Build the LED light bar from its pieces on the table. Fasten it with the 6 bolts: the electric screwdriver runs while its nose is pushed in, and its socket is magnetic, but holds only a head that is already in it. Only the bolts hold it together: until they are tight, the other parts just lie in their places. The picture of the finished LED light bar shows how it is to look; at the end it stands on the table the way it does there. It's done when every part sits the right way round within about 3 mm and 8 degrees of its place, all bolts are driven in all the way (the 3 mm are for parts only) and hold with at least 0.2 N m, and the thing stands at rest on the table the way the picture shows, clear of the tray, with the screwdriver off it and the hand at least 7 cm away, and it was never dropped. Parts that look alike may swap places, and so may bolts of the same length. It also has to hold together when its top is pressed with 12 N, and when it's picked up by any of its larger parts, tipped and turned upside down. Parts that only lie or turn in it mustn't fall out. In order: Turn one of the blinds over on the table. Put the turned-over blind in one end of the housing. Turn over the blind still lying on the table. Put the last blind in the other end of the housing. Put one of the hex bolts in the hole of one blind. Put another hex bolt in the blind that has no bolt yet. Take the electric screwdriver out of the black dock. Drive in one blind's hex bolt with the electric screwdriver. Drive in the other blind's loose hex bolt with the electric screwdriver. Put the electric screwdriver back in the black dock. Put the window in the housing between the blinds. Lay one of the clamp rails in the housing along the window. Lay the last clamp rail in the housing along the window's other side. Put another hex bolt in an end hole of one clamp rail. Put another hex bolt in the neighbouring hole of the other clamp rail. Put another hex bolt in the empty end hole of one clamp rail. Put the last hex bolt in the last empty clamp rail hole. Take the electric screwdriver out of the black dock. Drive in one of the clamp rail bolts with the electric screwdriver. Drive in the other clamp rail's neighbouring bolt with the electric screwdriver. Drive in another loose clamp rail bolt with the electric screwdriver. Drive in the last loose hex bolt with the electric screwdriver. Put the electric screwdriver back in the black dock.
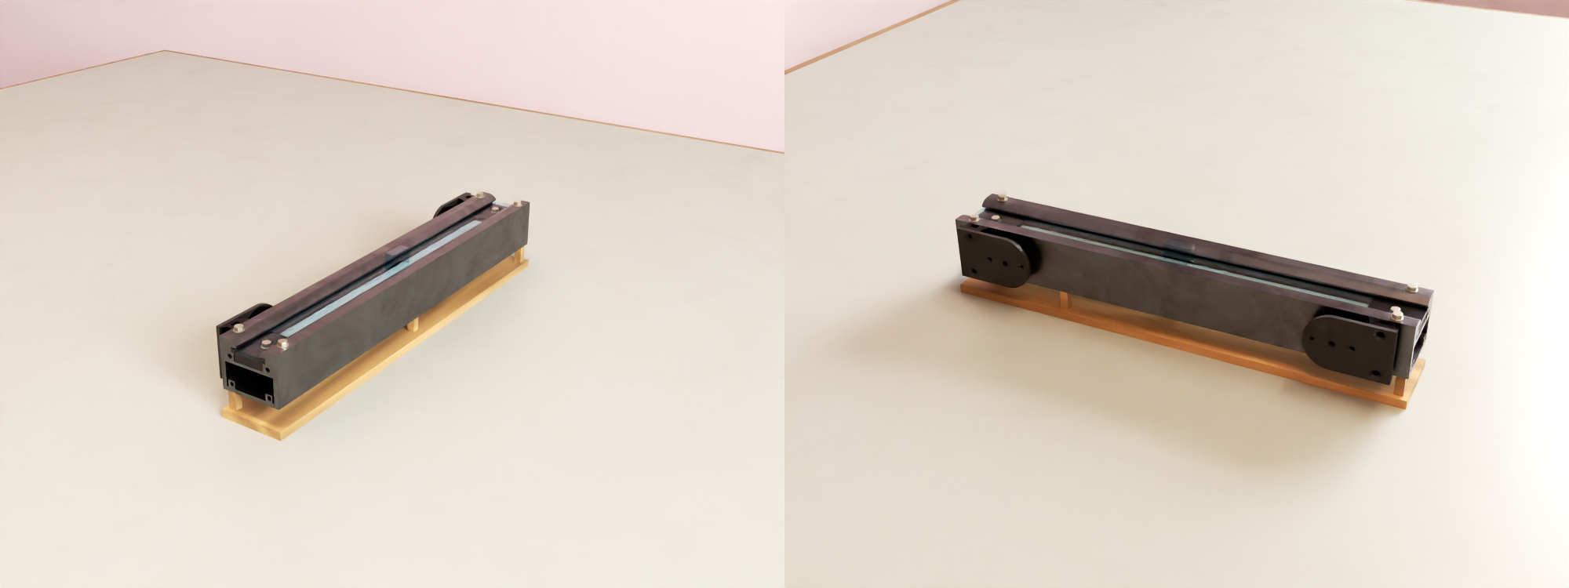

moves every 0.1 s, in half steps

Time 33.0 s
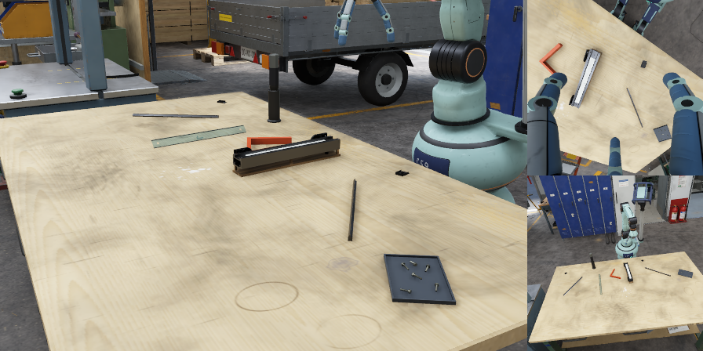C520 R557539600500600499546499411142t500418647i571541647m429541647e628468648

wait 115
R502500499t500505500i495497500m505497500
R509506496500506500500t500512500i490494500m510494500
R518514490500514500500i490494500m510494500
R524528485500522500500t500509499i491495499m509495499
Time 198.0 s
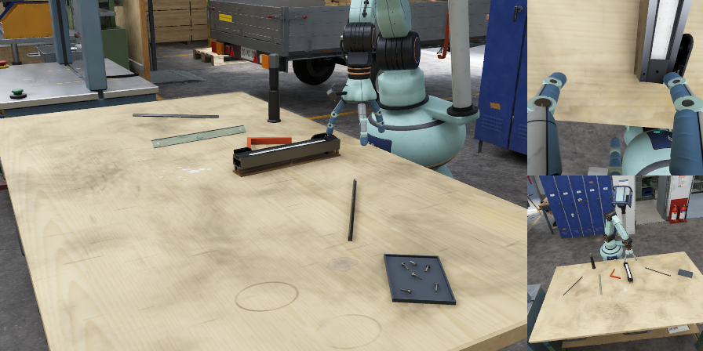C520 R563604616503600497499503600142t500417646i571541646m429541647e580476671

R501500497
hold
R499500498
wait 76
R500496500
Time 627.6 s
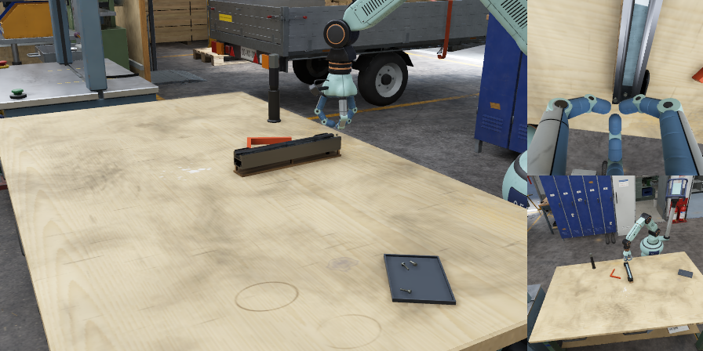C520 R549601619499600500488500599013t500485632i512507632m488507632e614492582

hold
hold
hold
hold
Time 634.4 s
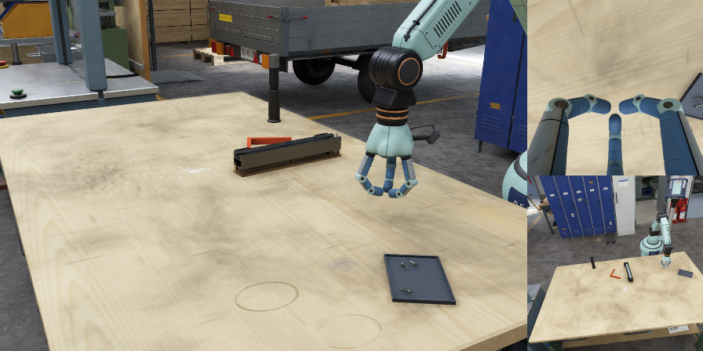C520 R561606506500600500473500404013t500485632i512507632m488507632e621490538

R506510404497436499500
R506512402498438501500
R506514402498438501500
R505514406500438500500
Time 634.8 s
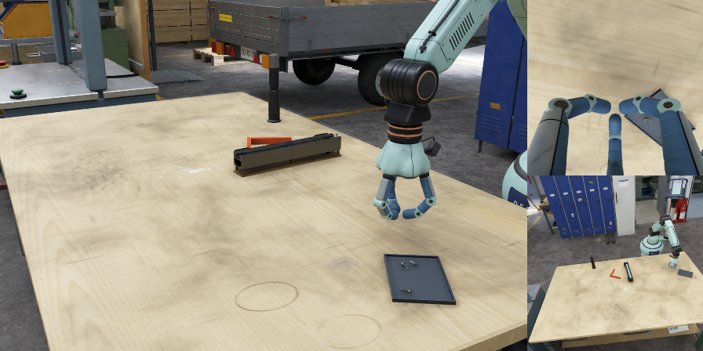C520 R562608484500600500521500402013t500485632i512507632m488507632e619497528

R507514414500438500500
R508512423498436501500
R508510433498438501500
R505512446498440501500
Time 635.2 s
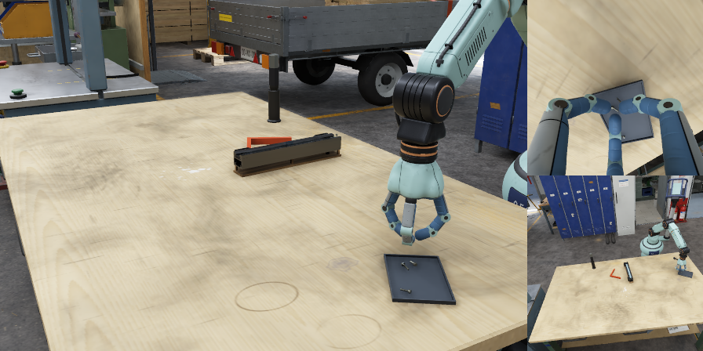C520 R564611467500600500564500423013t500485632i512507632m488507632e618505519

R503512457498444501500
R503510471498454501500
R501506482500470500500
R501504493500486500500
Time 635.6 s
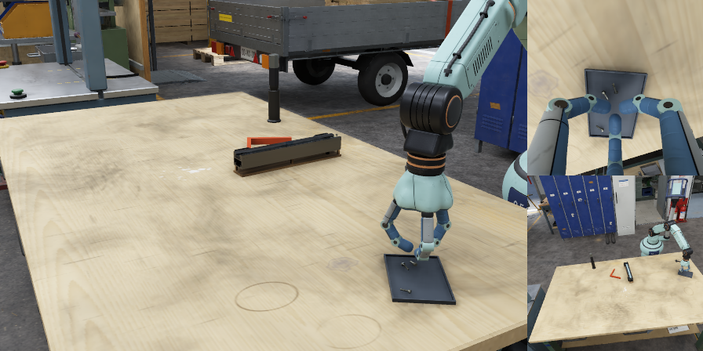C520 R564613460500600500586500449013t500485632i512507632m488507632e617509515

hold
hold
hold
hold
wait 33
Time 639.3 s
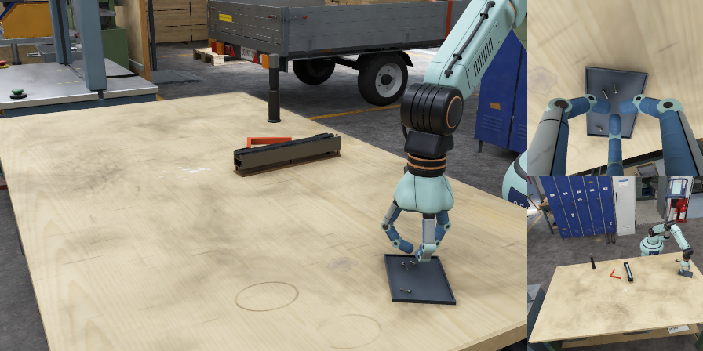C520 R565613460500600500587500450013t500485632i512507632m488507632e617509515

R501502502
R502506506
R502512510
R503514512
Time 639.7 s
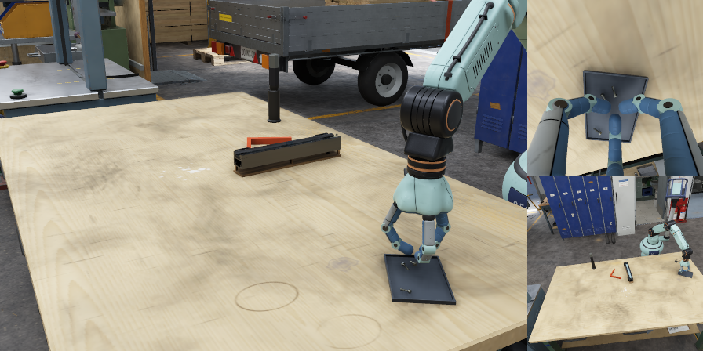C520 R565615461499600499587500450013t500485632i512507632m488507632e617509515

R504518514
R501520513
R499518509
hold
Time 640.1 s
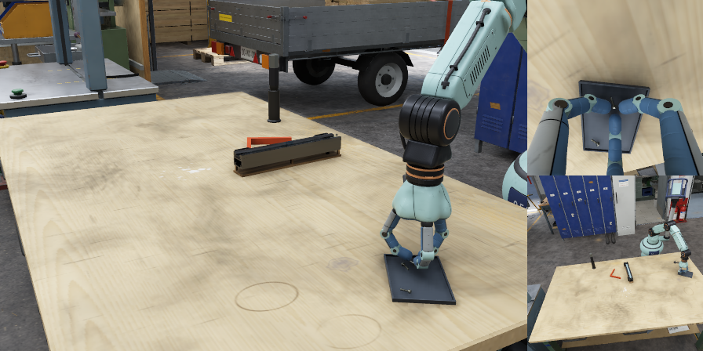C520 R565619464500600500587500450013t500485632i512507632m488507632e616509515

hold
hold
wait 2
R500504500
R500508500
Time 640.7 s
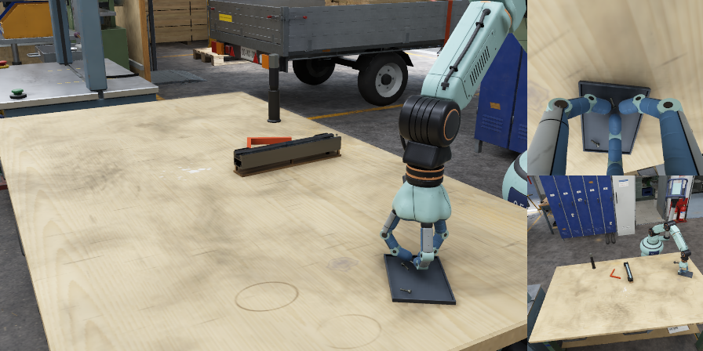C520 R565619464500600500587500450013t500485632i512507632m488507632e616509515

R500510500
R500508500
R500506500
R500504500
